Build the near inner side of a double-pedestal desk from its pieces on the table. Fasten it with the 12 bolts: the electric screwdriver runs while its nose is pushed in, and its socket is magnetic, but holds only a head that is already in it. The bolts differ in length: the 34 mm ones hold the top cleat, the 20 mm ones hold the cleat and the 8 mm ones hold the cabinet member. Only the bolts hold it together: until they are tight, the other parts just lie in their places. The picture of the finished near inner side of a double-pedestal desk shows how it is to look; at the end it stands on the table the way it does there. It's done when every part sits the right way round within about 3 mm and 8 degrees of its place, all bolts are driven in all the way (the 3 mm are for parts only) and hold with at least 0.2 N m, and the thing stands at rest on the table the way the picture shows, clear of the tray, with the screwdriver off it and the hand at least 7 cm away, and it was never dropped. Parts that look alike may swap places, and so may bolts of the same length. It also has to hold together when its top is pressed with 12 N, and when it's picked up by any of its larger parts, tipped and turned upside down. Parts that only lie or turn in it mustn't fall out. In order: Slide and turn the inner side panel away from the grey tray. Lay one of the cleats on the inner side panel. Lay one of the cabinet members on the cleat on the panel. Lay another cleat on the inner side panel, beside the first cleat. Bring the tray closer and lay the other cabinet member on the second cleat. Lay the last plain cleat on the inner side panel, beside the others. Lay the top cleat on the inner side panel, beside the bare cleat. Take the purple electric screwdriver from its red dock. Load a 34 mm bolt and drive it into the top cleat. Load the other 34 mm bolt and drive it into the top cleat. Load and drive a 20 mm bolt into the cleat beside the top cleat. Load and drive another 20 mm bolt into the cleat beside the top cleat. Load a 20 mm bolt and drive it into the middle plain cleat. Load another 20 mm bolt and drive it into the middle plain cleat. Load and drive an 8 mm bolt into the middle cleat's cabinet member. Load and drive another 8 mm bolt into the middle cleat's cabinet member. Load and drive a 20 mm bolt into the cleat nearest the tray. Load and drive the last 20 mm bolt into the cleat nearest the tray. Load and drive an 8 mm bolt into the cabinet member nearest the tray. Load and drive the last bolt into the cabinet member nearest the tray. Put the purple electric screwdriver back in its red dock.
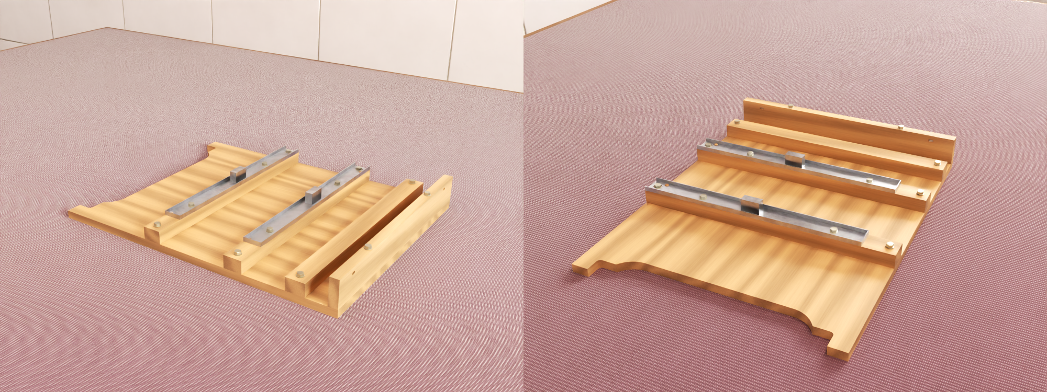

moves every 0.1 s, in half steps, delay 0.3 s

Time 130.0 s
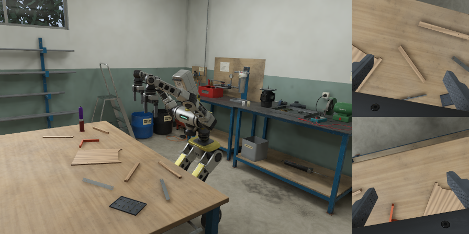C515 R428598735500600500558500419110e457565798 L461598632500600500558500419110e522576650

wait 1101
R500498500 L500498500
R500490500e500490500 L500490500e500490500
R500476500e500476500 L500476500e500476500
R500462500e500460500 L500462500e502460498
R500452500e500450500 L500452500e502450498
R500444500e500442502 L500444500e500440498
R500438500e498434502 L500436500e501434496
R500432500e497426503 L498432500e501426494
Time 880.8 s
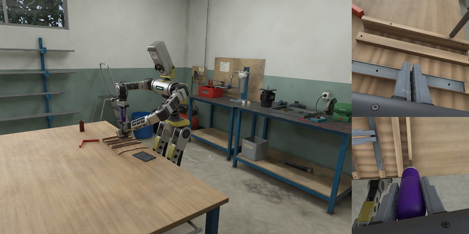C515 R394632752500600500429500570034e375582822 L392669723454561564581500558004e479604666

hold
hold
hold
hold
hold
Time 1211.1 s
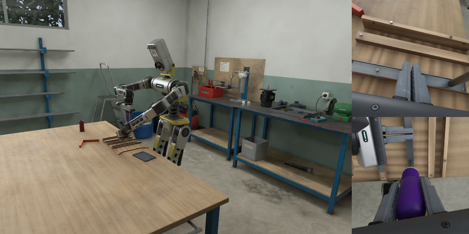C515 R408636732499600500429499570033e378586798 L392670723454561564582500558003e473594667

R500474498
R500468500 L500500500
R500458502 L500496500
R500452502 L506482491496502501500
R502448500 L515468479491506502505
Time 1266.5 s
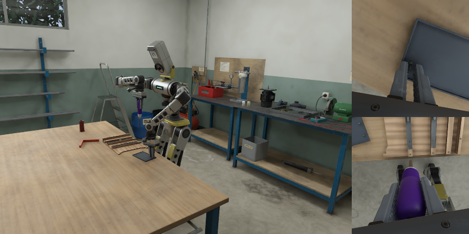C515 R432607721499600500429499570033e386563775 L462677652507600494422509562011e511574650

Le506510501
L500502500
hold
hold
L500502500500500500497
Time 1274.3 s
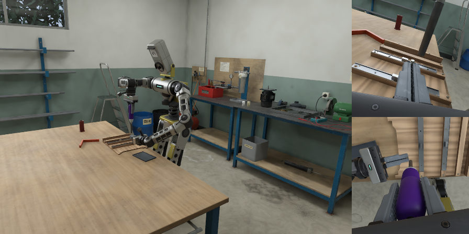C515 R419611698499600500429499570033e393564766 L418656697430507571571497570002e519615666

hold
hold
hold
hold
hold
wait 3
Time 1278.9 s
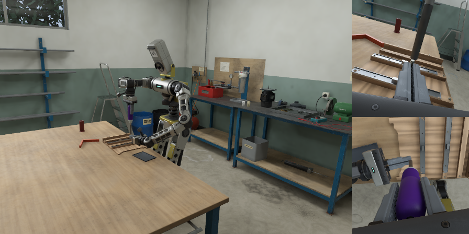C515 R418613696499600500429499570033e394565764 L418656697430506571571500570002e518616667

R502504500
R502506500
R500506500
R500506500
R500508500
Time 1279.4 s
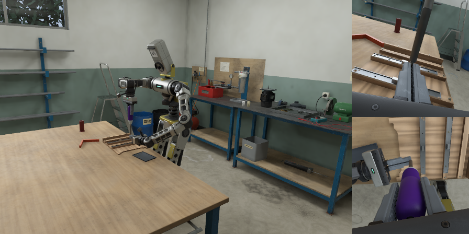C515 R418614696499600500429499570033e394565764 L418656697430506571571500570002e518616667

R500508500
R500510500
R500510500
R500510500
R500510500
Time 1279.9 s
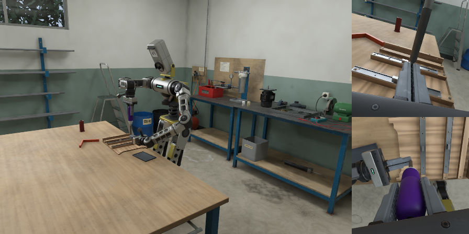C515 R418614696499600500429499570033e394566764 L418656697430506571571500570002e518616667

R502506500
hold
R500500500
R500498500 L500496502500500500490
R500494502
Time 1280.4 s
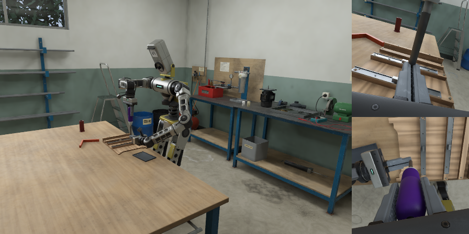C515 R418615696499600500429499570033e394566764 L418656697430506571571500570002e518616667

R500492502 L500498500
hold
hold
L502504500500500500500
R500498500
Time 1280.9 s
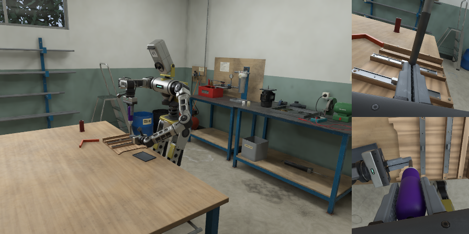C515 R418614696499600500429499570033e394565764 L418655697430506571572500570001e518616667

L500502500
hold
hold
hold
hold
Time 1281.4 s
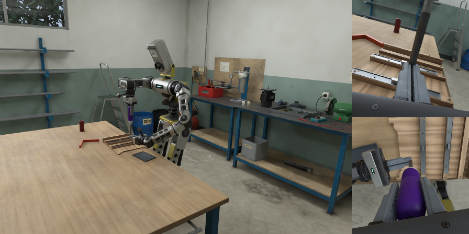C515 R418614696499600500429499570033e394566764 L418655697430506572572500570001e518616667

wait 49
L500502500500500500514
L500502500500500500505
hold
L500498500500500500506
hold
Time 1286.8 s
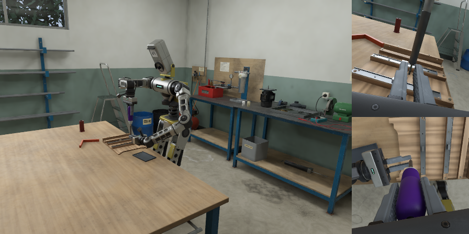C515 R418614696499600500429499570033e394565764 L418656697430506571572500570003e518616667

hold
L502500500500500500503
L503500497
L505500495
L508498492e504492491
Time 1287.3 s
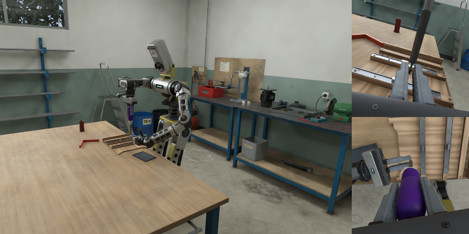C515 R418614696499600500429499570033e394565764 L418656697430506571572500570011e518616667

R498500500 L512498490
R490502498 L513500489
R480504496 L508502492497502497500
R467508493 L498504498491502494500
R455512490 L488506506486504489503
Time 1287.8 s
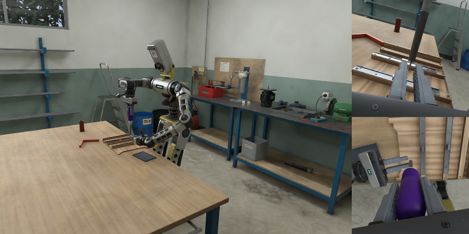C515 R417614696499600500429499570033e394566764 L420656695430506571572500570011e520615666

R444514485 L478512516480508481500
R436516482 L466516523473510475495
R432518483 L457520527465512472500
R432520485 L457520529464512469500
R438518486 L460520524465510472500
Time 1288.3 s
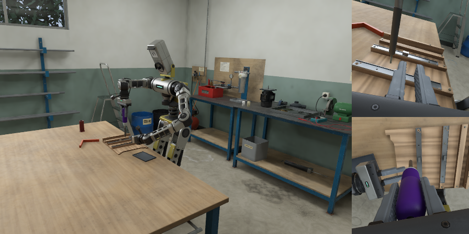C515 R405618693499600500429499570033e394568764 L416658698436526573575500566006e515610662

R447518488 L469518518472508477500
R459520489 L479518510479506483500
R469520491 L486520507486504489503
R483516494 L493520505493502494503
R490512498 L499518504
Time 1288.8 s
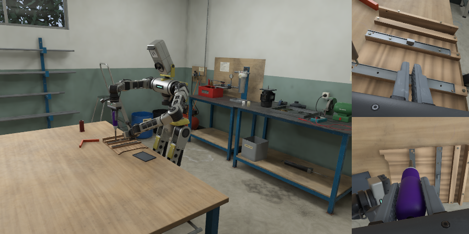C515 R389624689499600500429499570033e397570761 L407664703452558566581500559006e498600658

R498510500 L500516500498500500500
R500506500 L500512500
L502510500
L502506500500500500503
L500502500500500500503
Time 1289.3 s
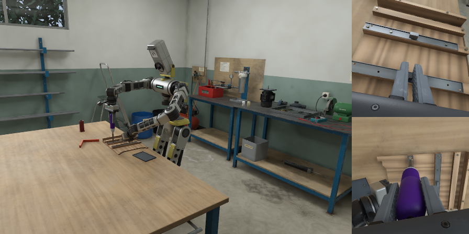C515 R387628688499600500429499570033e398572760 L406668704455562564582500558008e494601659

L500500500500500500495
hold
hold
hold
hold
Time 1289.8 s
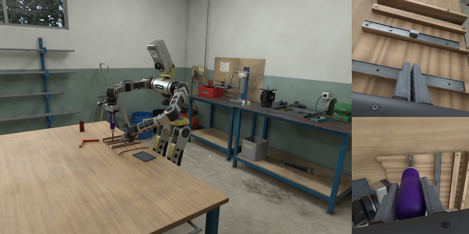C515 R387628688499600500429499570033e398572760 L406669704455562564582500558003e494602660

hold
hold
hold
hold
hold
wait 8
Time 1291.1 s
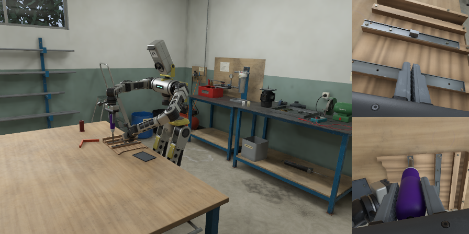C515 R387628688499600500429499570033e398572760 L406669704455562564582500558003e495602660

hold
hold
hold
hold
hold
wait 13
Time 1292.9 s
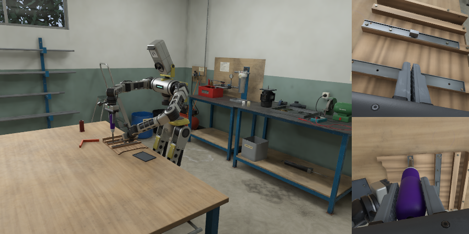C515 R387628688499600500429499570033e398572760 L406669704455562564582500558003e494602660

R500500498
R498504498
R497508497
R497508497
R496508499
R498504500
R500502500
R502502500
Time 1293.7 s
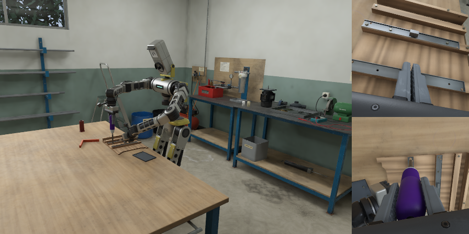C515 R386630688499600500429499570033e400573759 L406669704455562564582500558003e494602660

R500504500
R500504500
R500506500
R502506500
R502508500
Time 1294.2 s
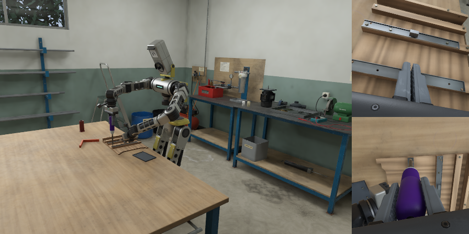C515 R386631688499600500429499570033e400574759 L406669704455562564582500558003e495602660

R500508500
R500508500
R500506500
R500506500
R500498500
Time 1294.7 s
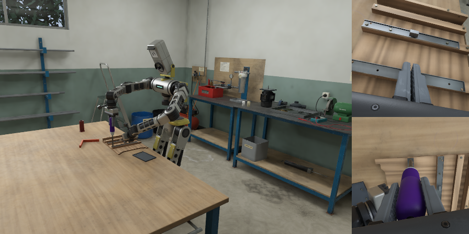C515 R386634688499600500429499570033e400575759 L406669704455562564582500558003e494602660

hold
hold
hold
hold
hold
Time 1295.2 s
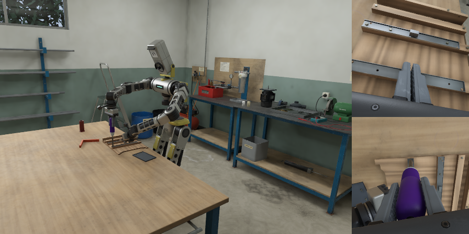C515 R386634688499600500429499570033e400575759 L406669704455562564582500558003e494602660

hold
hold
hold
hold
R500504502
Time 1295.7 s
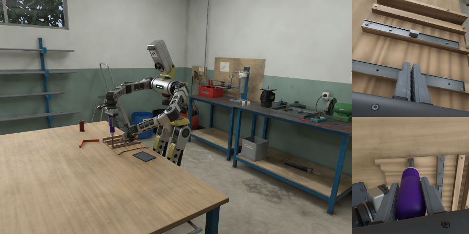C515 R386634688499600500429499570033e400575759 L406669704455562564582500558003e494602660

R500508502
R500512500
R500512500
R500512500
R500512500
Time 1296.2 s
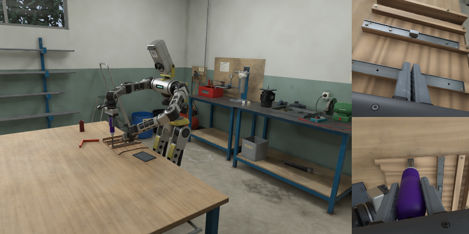C515 R386635688499600499429500570033e400576759 L406669704455562564582500558003e494602660

R500514500
R500514500
hold
R500514500
R500516500
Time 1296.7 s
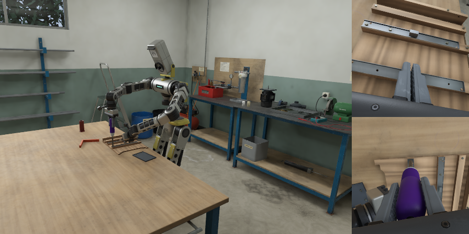C515 R386635688499600500429499570033e400576759 L406669704455562564582500558003e494602660

hold
hold
R500516500
R500518500
hold
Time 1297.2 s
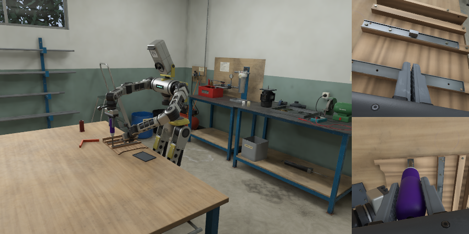C515 R386636688499600500429499570033e401576759 L406669704455562564582500558003e494602660

hold
hold
hold
hold
hold
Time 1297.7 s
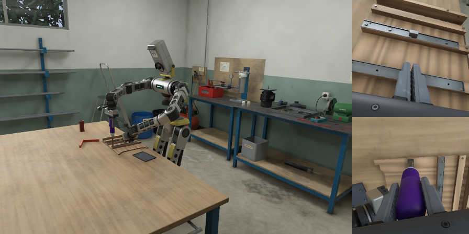C515 R386636688499600500429499570033e401576759 L406669704455562564582500558003e494602660

R500514502
hold
R500516500
hold
R500516500
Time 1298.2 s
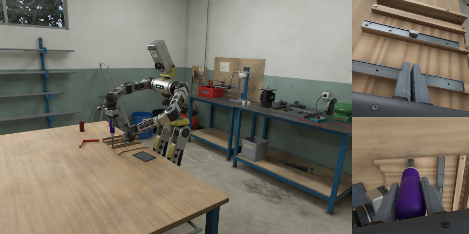C515 R386636688499600500429499570033e400576759 L406669704455562564582500558003e494602660

hold
hold
hold
R500516500
hold
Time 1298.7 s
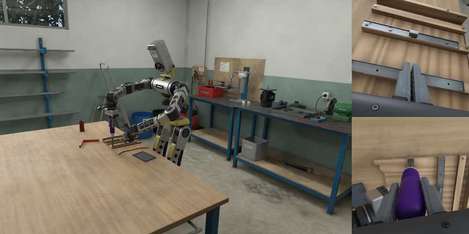C515 R386636688499600500429499570033e401576759 L406669704455562564582500558003e494602660

hold
R500516500
hold
hold
R500516500
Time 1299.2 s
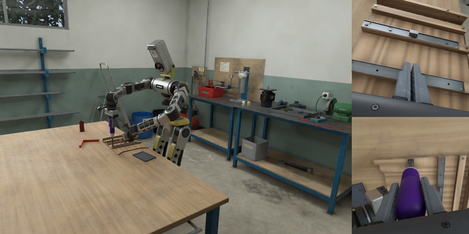C515 R386636688499600500429499570033e401577759 L406669704455562564582500558003e494602660

hold
R500516500
hold
R500518500
hold
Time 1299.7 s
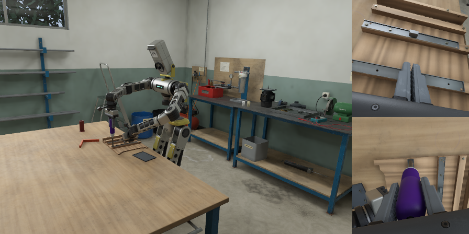C515 R386636688499600500429499570033e401577759 L406669704455562564582500558003e494602660

hold
hold
hold
hold
hold
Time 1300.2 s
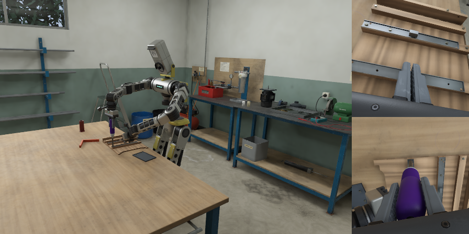C515 R386637688499600500429499570033e401577758 L406669704455562564582500558003e494602660

hold
R500518502
hold
hold
hold
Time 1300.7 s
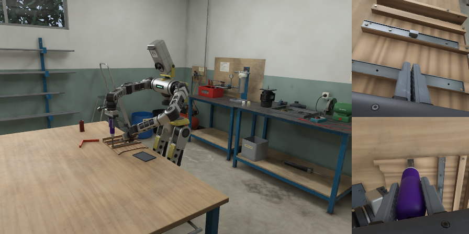C515 R386637688499600500429499570033e401577759 L406669704455562564582500558003e494602660

hold
hold
hold
hold
hold
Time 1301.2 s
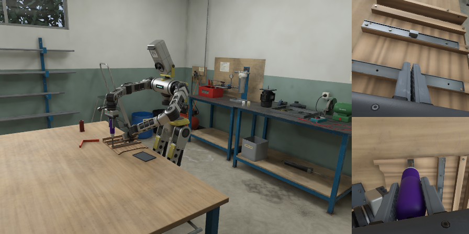C515 R386637688499600499429500570033e400577759 L406669704455562564582500558003e494602660

Re502500498
hold
hold
hold
hold
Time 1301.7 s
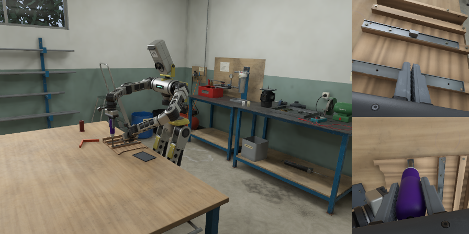C515 R386637688499600499429500570033e401576759 L406669704455562564582500558003e494601660

hold
hold
hold
hold
hold
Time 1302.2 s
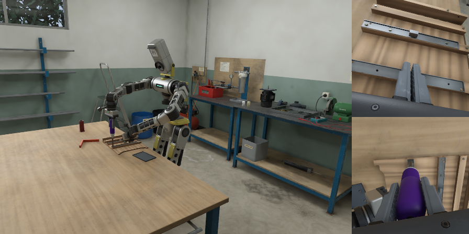C515 R386637688499600499429500570033e401576759 L406669704455562564582500558003e494601660

hold
hold
hold
hold
hold
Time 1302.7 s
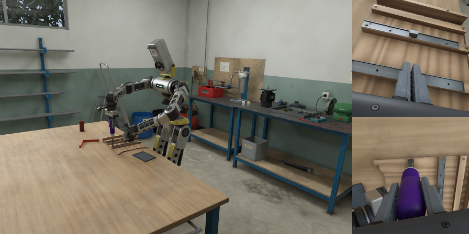C515 R386637688499600499429500570033e401576759 L406669704455562564582500558003e494601660

hold
hold
hold
hold
hold
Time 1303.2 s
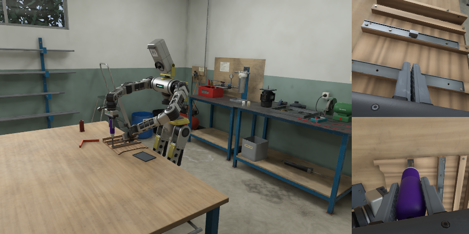C515 R386637688499600499429500570033e401576759 L406669704455562564582500558003e494601660

hold
hold
hold
hold
hold
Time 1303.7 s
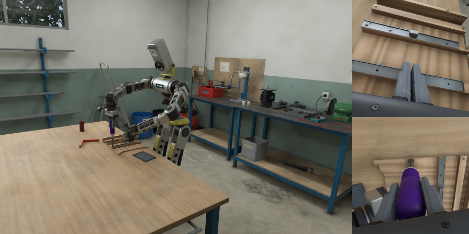C515 R386637688499600499429500570033e401576759 L406669704455562564582500558003e494601660

hold
hold
hold
hold
hold
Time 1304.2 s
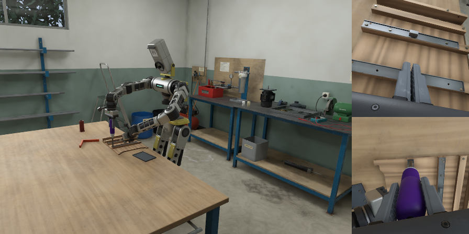C515 R386637688499600499429500570033e401576759 L406669704455562564582500558003e494601660

hold
hold
hold
L498504500
R500516500 L498506500
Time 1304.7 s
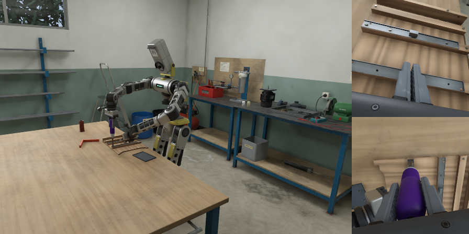C515 R386637688499600499429500570033e401576759 L406669704455562564582500558003e494601660

R500514500 L500506500
R500510500 L500506498
R500506500 L498506498
R500500500
R498498500
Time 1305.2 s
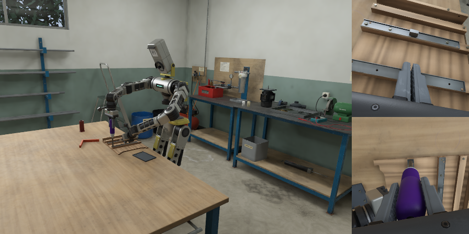C515 R386637688499600500429500570033e401576759 L406669704455562564582500558003e494602660

R498494500
R500492500
R500484500 L502506500
R500474500
R500466500 L502504500
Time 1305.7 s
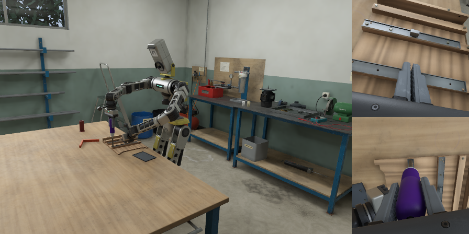C515 R386636688499600500429500570033e400575759 L406669704454561564581500558003e494602660

R500462500 L502500500
R500454500 L505490497499498496500
R502446500 L508474494500492490500
R502442500 L517462487499484479505
R502442500 L532464476498470463500
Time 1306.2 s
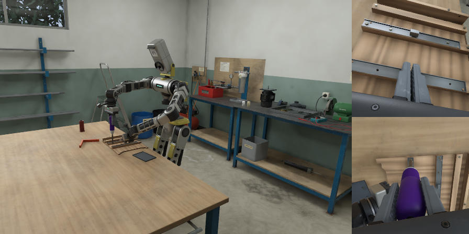C515 R386628688499600500429499570033e400571759 L406669704455562564581499558003e494601660

R500444502 L544472467499460451503
R500446502 L551482462498452444500
R498454500 L556492461494446443503
R500466500 L559500458492442445500
R500478500 L561506456491440449500e503444495
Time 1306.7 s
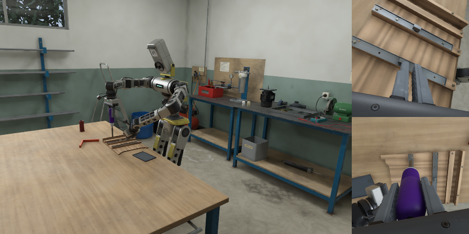C515 R386615688499600500429499570033e400564759 L412662699460573555565481573007e496587654

R500490500 L563508457488438452500e517476496
L565512457485434456500e522492495
L561518458483432459500e519502496
Re500498500 L556524459479434465505
L551528462478436468500e500508502
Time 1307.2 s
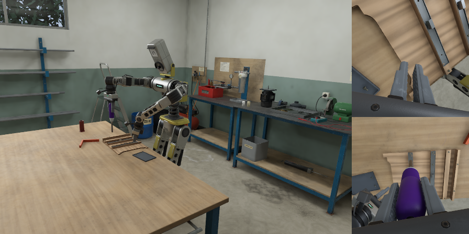C515 R386607688499600500429499570033e401561758 L430662686479594528499471596010e499570651

Re496494501 L542534468479442475497e500528502
L534544477484456482500
L518536486490474492500
L509532496
L502518498
